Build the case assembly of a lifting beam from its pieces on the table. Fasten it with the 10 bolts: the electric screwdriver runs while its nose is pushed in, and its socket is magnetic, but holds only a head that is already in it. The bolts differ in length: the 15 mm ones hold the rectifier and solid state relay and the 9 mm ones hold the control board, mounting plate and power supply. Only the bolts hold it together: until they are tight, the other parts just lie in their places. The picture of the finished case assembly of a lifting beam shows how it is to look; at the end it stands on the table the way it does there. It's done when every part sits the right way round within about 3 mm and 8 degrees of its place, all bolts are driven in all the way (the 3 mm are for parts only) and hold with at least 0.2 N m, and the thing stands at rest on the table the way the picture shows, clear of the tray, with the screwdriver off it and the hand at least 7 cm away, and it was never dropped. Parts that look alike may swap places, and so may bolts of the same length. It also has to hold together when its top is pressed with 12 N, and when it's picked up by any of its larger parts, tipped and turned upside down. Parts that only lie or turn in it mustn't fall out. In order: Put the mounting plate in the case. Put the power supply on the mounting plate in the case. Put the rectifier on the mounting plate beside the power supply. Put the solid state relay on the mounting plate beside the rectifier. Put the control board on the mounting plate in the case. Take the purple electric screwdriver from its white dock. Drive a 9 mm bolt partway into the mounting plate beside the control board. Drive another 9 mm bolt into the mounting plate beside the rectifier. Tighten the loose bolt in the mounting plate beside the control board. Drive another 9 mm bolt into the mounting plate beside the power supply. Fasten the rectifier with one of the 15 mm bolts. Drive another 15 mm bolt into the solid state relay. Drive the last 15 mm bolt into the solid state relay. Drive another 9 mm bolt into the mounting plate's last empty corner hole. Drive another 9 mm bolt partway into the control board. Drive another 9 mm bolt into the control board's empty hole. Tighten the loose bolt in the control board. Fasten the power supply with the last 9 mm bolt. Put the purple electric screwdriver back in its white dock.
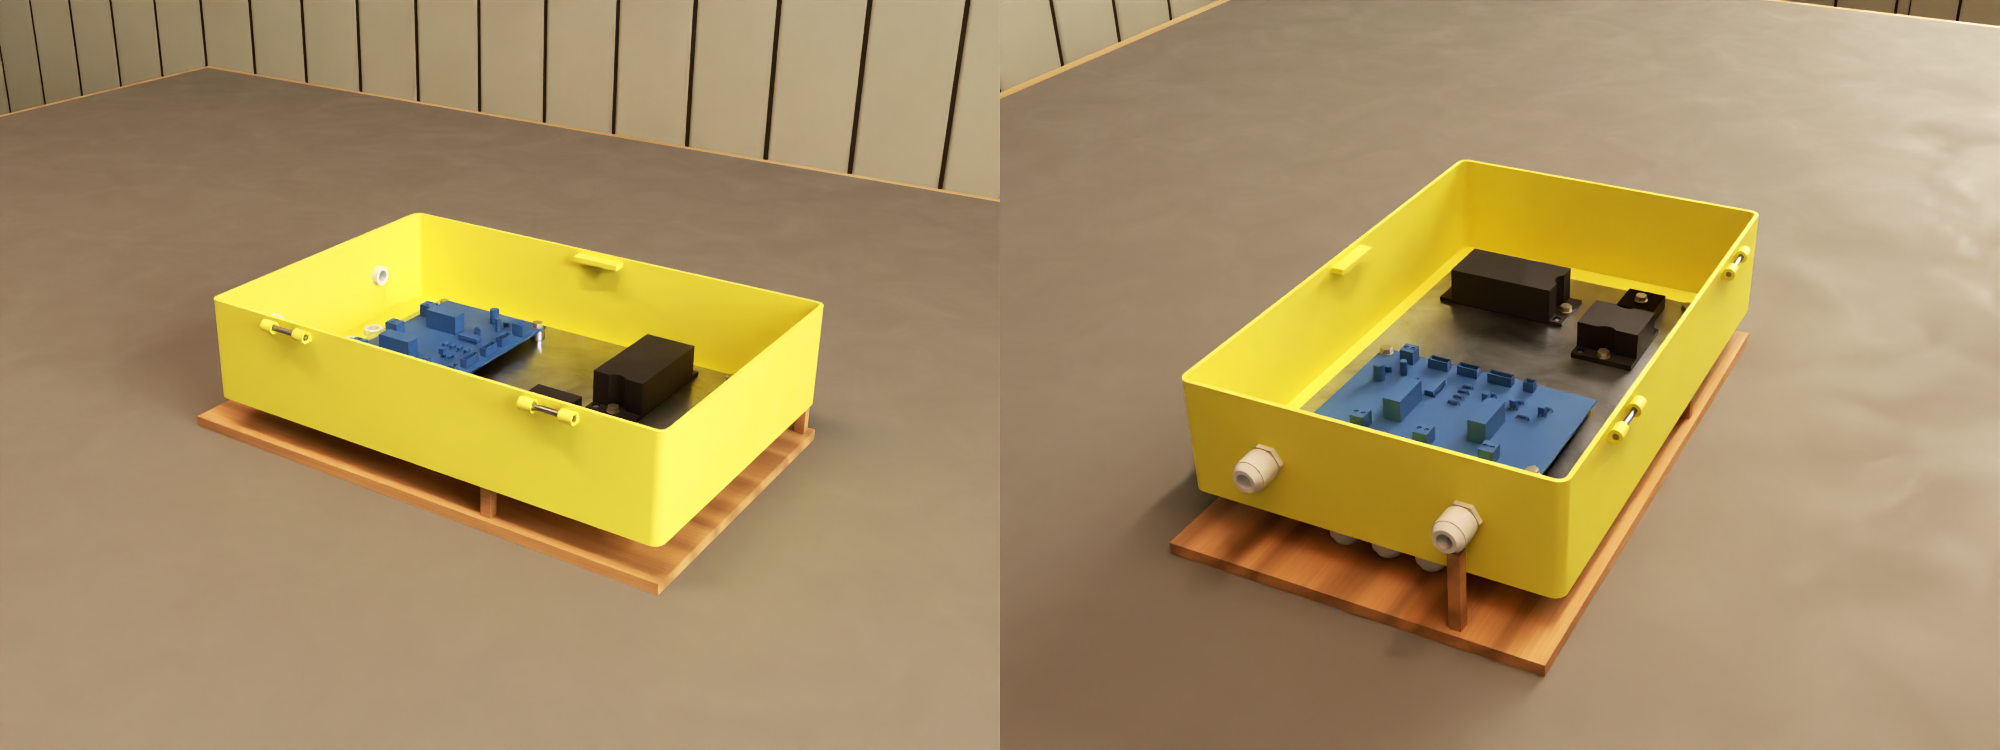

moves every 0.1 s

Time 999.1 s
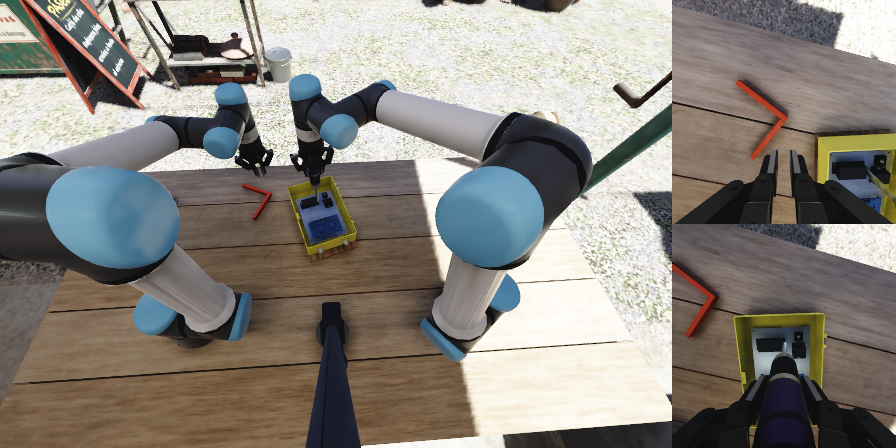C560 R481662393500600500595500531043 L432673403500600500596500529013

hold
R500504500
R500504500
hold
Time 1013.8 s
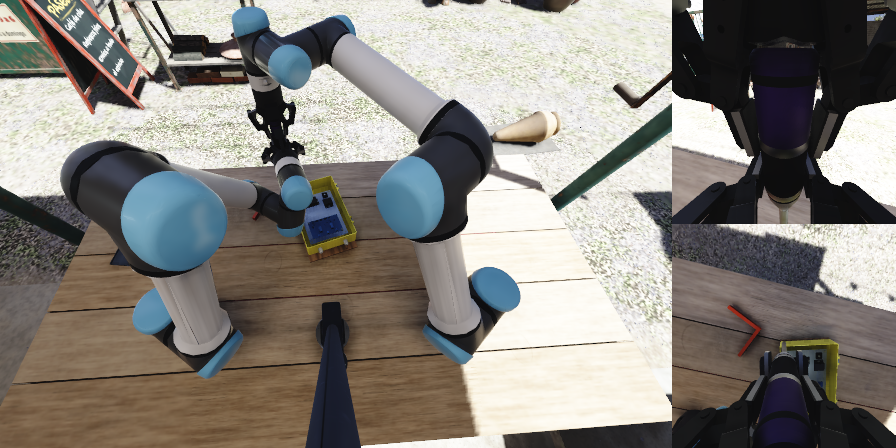C560 R454636408500600500596500529044 L453647411469526591595500532035

hold
hold
hold
hold
R500501500
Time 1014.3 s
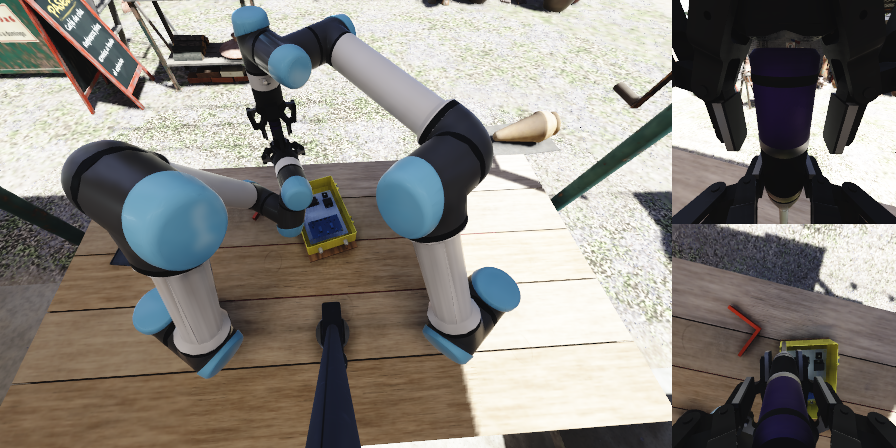C560 R454636408500600500596500529062 L453647411469526592595500532035

R500498500
R500490500
R500481500
R500475499 L500499500
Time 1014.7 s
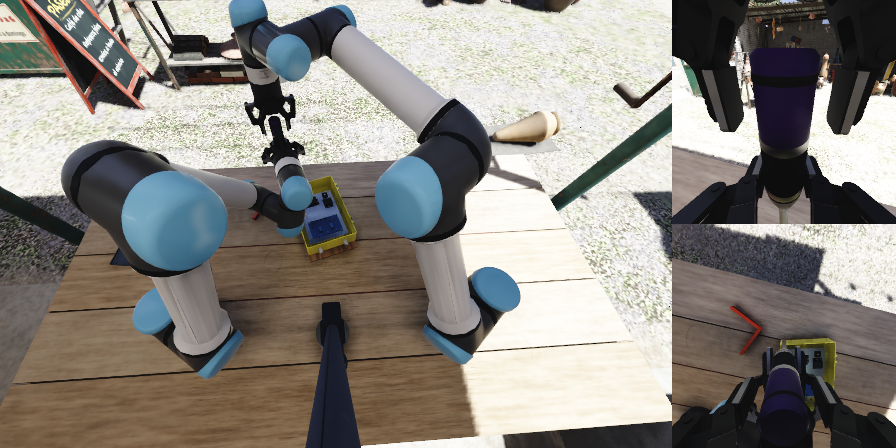C560 R454630408499600501596500529063 L453647411469526592595500532035

R501472499
R504472500
R510475501 L497499500
R521481501500502500500 L490499499
